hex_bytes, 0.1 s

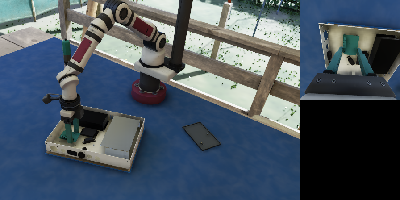R -220 725 745, 0 100 -1, 20 1 98, 45. Camera 768, 6 58 81, 100 -9 0

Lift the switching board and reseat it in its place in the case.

80080080D800800800836
